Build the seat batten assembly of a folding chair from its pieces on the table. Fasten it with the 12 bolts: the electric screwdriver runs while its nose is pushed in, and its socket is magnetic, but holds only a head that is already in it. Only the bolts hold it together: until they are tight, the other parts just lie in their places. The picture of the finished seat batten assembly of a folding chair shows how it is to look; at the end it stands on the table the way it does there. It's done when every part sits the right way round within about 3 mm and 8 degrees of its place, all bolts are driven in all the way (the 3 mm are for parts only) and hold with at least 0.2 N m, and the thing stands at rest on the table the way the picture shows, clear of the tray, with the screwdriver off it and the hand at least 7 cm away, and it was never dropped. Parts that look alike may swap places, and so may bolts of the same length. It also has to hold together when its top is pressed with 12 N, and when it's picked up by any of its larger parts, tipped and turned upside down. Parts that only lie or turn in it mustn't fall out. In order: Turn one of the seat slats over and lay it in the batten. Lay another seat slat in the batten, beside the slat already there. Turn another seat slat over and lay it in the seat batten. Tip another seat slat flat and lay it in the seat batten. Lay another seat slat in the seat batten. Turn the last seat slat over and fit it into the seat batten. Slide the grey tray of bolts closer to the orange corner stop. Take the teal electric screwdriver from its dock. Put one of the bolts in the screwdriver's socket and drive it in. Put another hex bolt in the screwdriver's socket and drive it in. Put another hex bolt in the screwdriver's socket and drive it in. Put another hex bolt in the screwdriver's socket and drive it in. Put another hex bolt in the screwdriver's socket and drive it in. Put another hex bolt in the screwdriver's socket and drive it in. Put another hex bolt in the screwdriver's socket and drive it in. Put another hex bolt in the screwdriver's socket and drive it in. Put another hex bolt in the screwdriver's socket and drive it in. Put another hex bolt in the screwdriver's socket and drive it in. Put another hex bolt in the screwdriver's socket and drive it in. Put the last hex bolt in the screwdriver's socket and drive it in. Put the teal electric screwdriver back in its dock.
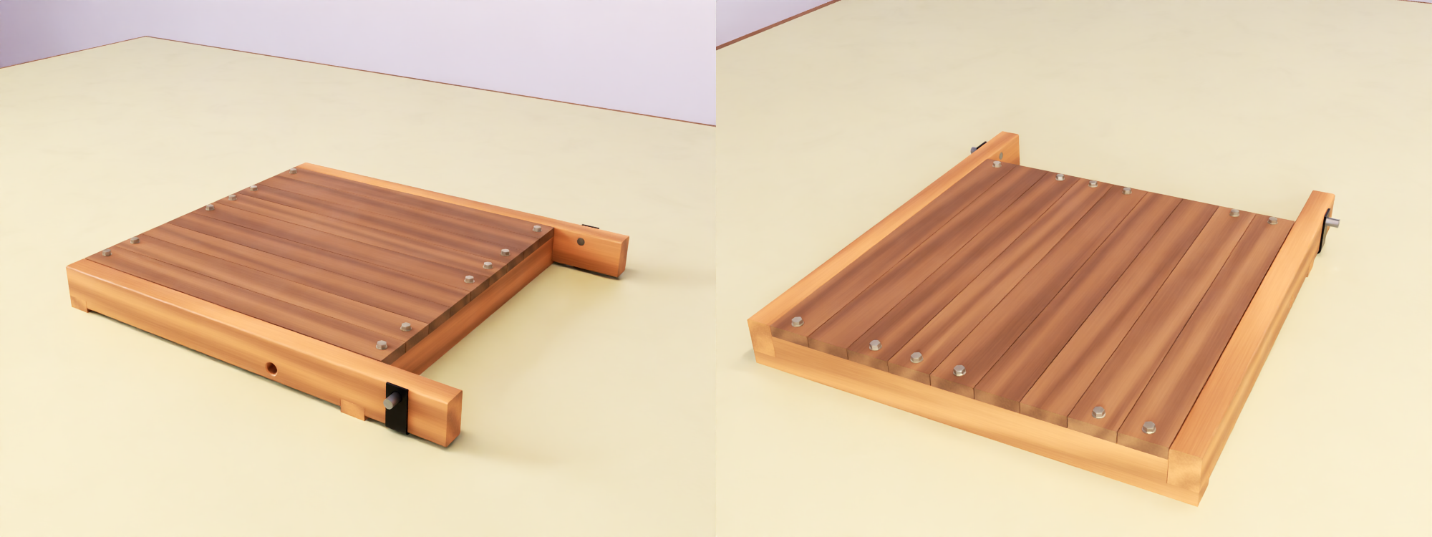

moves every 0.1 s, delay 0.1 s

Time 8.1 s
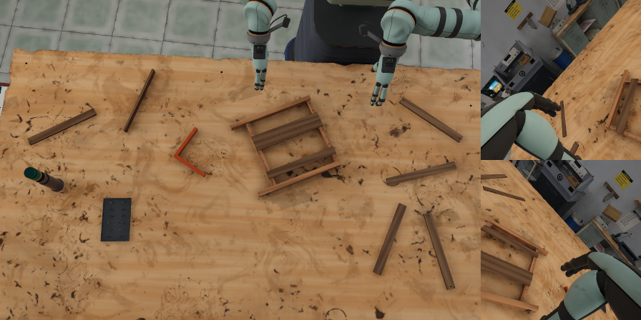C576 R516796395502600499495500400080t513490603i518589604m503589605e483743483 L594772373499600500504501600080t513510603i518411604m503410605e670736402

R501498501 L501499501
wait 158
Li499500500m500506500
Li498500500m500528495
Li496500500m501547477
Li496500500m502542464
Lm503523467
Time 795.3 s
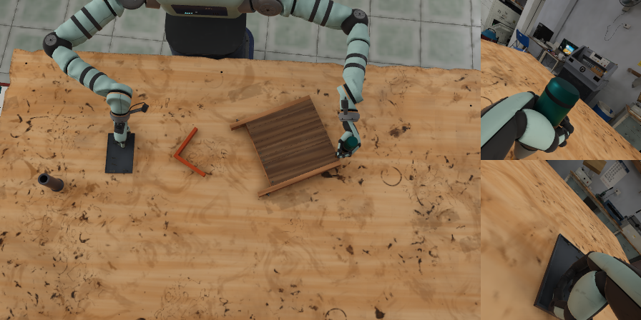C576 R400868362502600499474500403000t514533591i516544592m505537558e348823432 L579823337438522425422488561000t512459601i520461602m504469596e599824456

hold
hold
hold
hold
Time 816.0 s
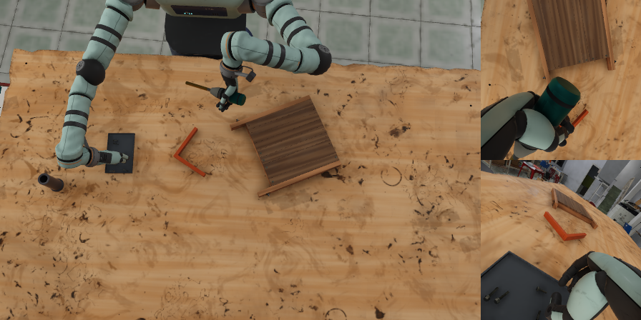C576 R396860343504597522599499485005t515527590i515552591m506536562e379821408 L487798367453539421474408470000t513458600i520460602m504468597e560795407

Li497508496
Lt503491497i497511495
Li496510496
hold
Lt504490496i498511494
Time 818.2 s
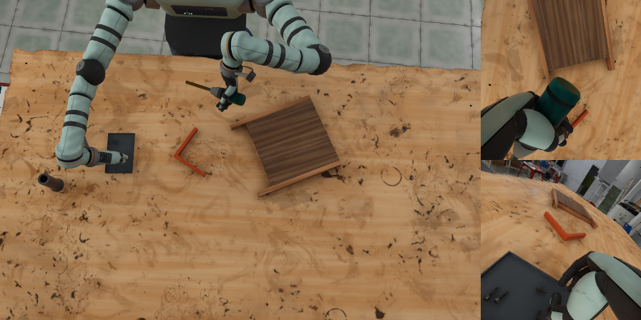C576 R396860343504597522599499485005t515527590i515552591m506536562e379821408 L487798367453539421474408470000t512458600i519460602m504468597e560795407

R504508509500503500500m500500498
R505512510500505500500t500500501m499500500 Li497512494
R504513509500505500500t500499501m500500501 Li497512493
R503512506m500500501 Li497512494
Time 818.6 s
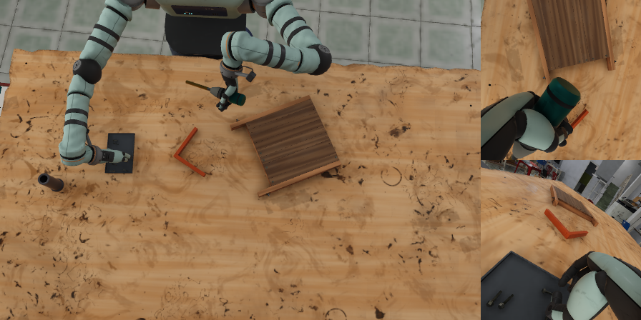C576 R398864346505597522598500480003t515528590i515551591m505536561e372828412 L487798367453539421474408470000t512458600i519460602m504469596e560795407

R501508503 Li497510495
R501505502
R501502502
Li497512494
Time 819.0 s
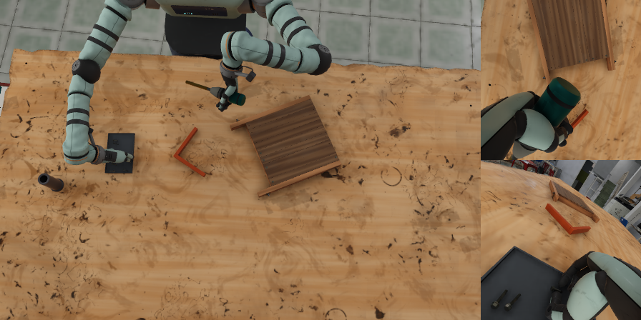C576 R398868346505597522598499479004t515527590i515551591m505536562e372830413 L487798367453539421474408470000t512458600i518460602m504469596e560795407

hold
Rt500504500i500496501
Rt500505500 Li497510495
Ri501495500
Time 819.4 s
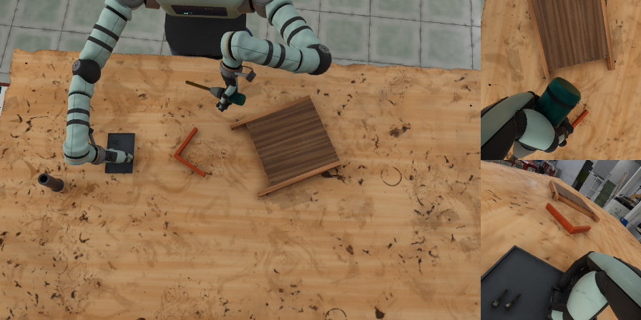C576 R398868346505597522598499479000t515530590i515548592m505536562e372830413 L487798367453539421474408470000t512458600i519460602m504469596e560796407

Rt500503500i501495500
Rt500503500i501495499
Rt500503500
Rt500499499i500499499
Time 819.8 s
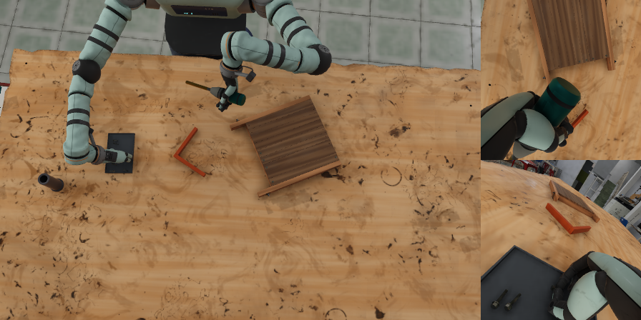C576 R398868346505597522598499479000t515533591i516544592m505536562e372830413 L487798367453539421474408470000t512458600i519460602m504469596e560795407

Rt500500499m500500498
Rt500501499i500498499
Rm500500498
R500497502m500500498
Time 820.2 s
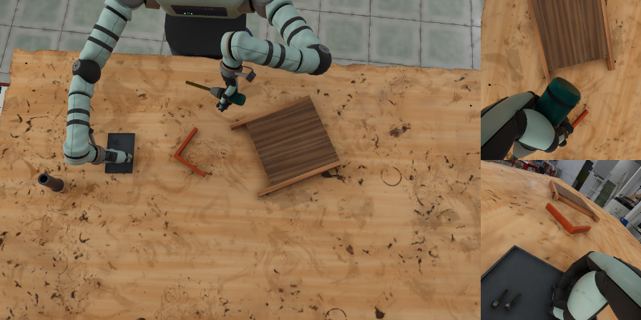C576 R398868346505597522598499479000t515532590i516544591m505536560e372830413 L487798367453539421474408470000t512458600i519460602m504469596e560795407

hold
R501497502
R501496502m500500499
R501494502
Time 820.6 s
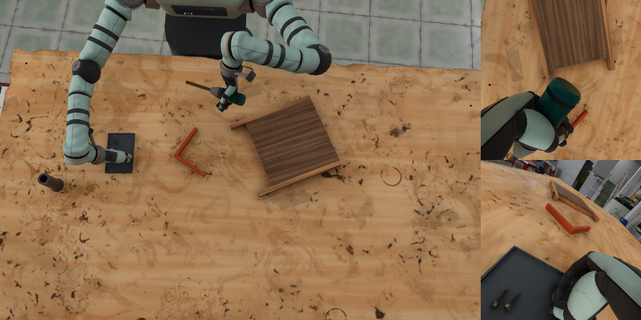C576 R398868346505597522598499479000t515533590i516544591m506536559e372830412 L487798367453539421474408470000t512458600i519460602m504469596e560795407

R500494502
R500495503
hold
hold
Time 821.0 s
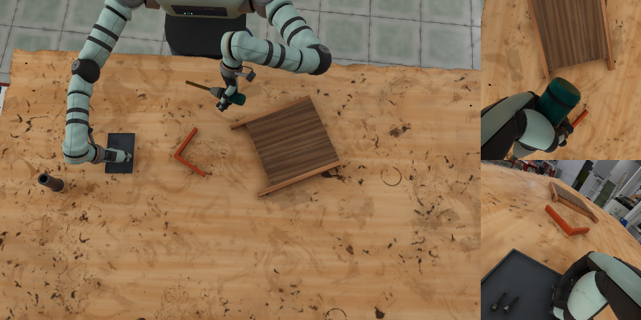C576 R398866346505597522598499479000t515533590i516544591m506537558e371829413 L487798367453539421474408470000t512458600i519460602m504469596e560795407

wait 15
L500499500
R500496502 L497502496
R501493501 L493506491
R501487501 L490513484e489515491
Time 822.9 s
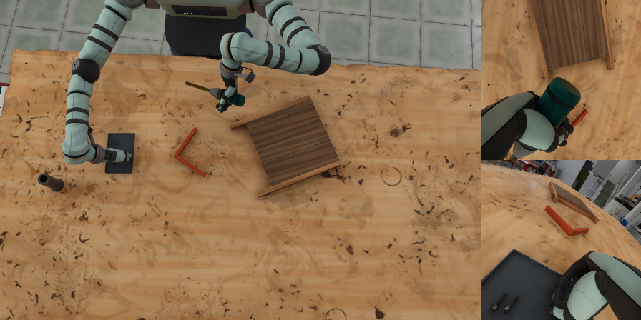C576 R398866346505597522598499479000t515533590i516544591m506537558e372828412 L486799365453539421474408470000t512458600i519460602m504469596e559797406

R501482502500501499500 L488518477
R502480502500504499500 L483523471
R503479503501507498500 L479526467
R503482504502510497500 L478527465e477515490
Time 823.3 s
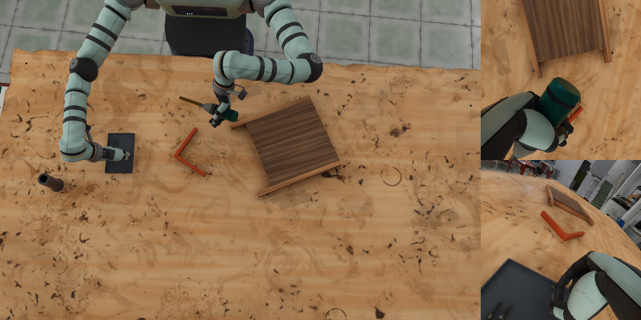C576 R399859346507597522597498475000t515533590i516544591m506537558e369826413 L479809353453540421474408470000t512458600i519460602m504469596e551804401

R504487505503513497500 L479527465
R505491505504515496500 L480527467
R505494504504517495500 L481526469e475512494
R505494504504518495500 L485522472
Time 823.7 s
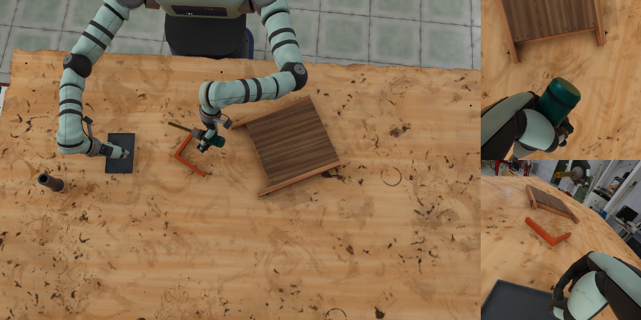C576 R401854348517595525589495455000t515533590i516544591m506537558e363827418 L469822337453540421474409469000t512458600i519460602m504469596e539809397

R505494505503517495500 L488517478
R505495505503517495500 L492511486
R505495505504517495500e487502512 L496505492
R506494506504517495500 L499500497e495501499
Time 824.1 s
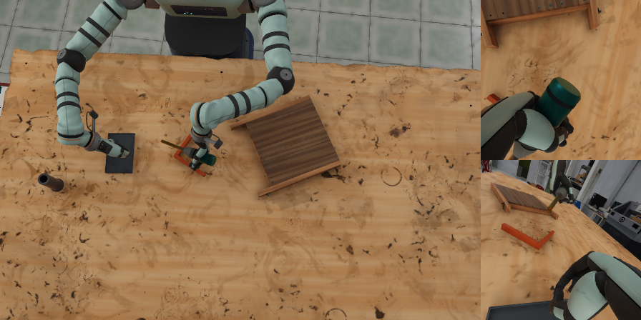C576 R403853349531592523573493432000t515533590i516544591m506536558e356829424 L464830327453540421474408470000t512458600i519460602m504469596e533812396

R506494505504517495500
R506494505503518495500
R506495505503518495500
R506495505504517495500
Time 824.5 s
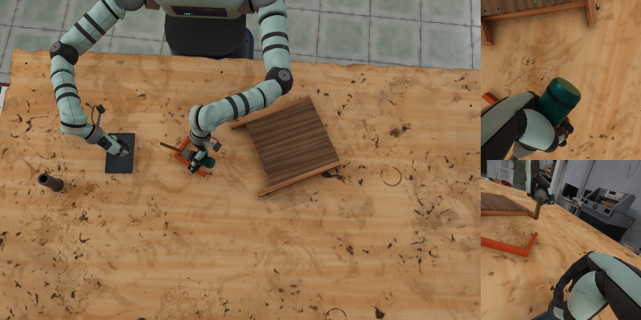C576 R406851351543588518552492415000t515533590i516543591m506536558e350828430 L464830327453539421474408470000t512458600i519460602m504469596e533811396

R506494505504517495500 Lm499502498
R506494504504517495500
R506494504503517495500 Lm500503498
R507493505503517495500 Lm500504497
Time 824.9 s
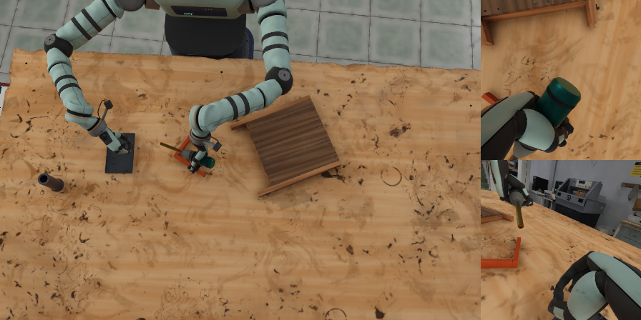C576 R409849352554584511527495404000t515533590i516543591m506536558e346826435 L464830327453539421474408470000t512458600i519460602m504469596e533811396

R507494506504517495500
R507495506504517495500 Lm500502499
R507495505504517495500 Li497511494
R507494505504517496500
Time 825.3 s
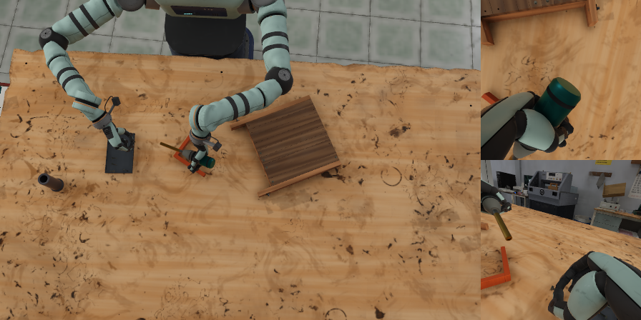C576 R412847354561579500500500400000t515533590i516543591m506536558e344822438 L464830327453539421474408470000t512458600i519460602m504469596e533811396

R507494506504518496500 Li497511494
R506494505504518495500 Li497512493
R506494505503516495500
R506495505503514497500 Li497510495
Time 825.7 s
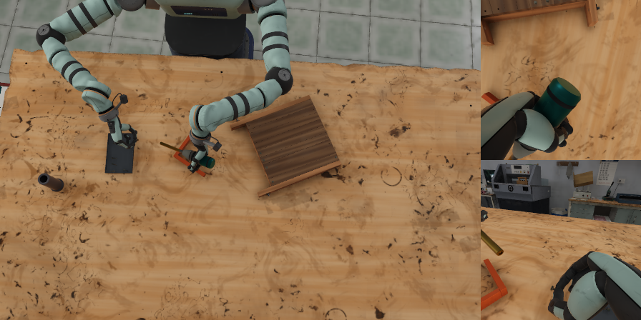C576 R415845355565575488474507404000t515533590i516543591m506536558e343820438 L464830327453539421474408470000t512458600i519461602m504469596e533811396

R505495504503512498500 Li497508496
R503496503502508498500
R502497503501504499500
R501498502
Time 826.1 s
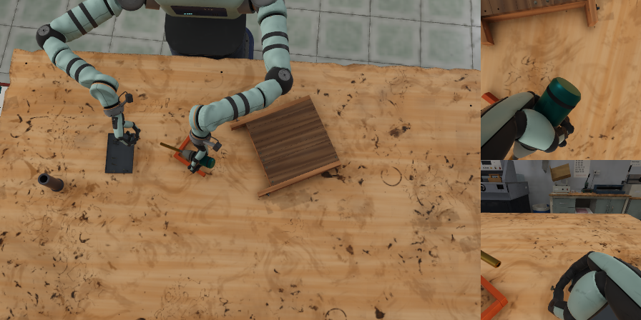C576 R416844356565573480460512409000t515533590i516543591m506536558e344819437 L464830327453539421474408470000t513458600i520461602m504469596e533811396

Li496507497
hold
Li497511495
R501498501 Li498516491
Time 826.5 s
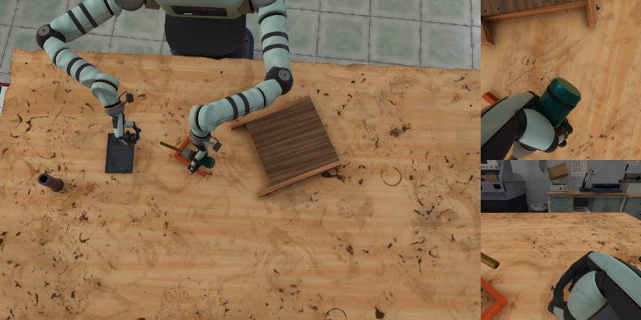C576 R416844356565573480459512409000t515533590i516543591m506536558e344819437 L464830327453539421474408470000t511458600i517459603m504469596e533811396

Li498516490
Lt505490496i498514492
Li498511494
Li498510495
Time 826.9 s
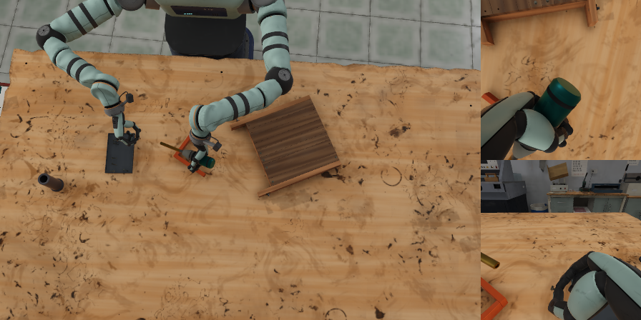C576 R416844356565573480459512409000t515533590i516543591m506536558e344819437 L464830327453539421474408470000t512458600i518461602m504469596e533811396

hold
Li498512493
Lm500501500
hold
Li498511494
hold
hold
hold
hold
hold
hold
Li498510495
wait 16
Ri500498499
hold
hold
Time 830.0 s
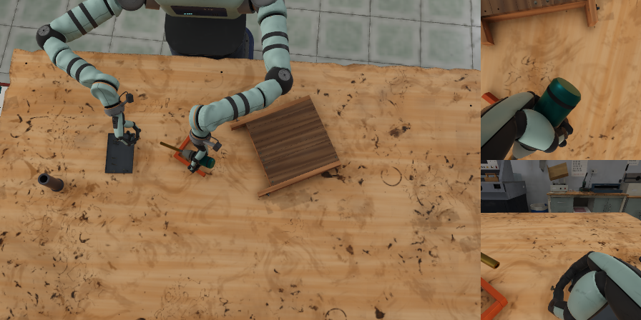C576 R416844356565573480459512409000t515533590i516543591m506536558e344819437 L464830327453539421474408470000t512458600i518461602m504469596e533811396

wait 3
Li498510495
R503497501498501500500
R506496500495502502500
R511495500492503505500 Li498511494
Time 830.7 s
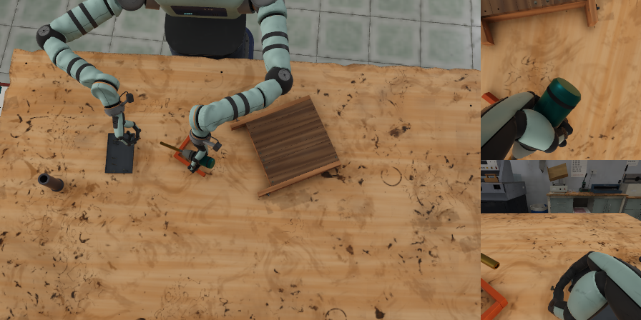C576 R417844356565573478458510410000t515533590i516543591m506536558e344820436 L464830327453539421474408470000t511458600i518461602m504469596e533811396

R515494499488505506500
R518493499485506507500
R518492499485506508500 Li498509495
R518492498485506507500 Li498509496
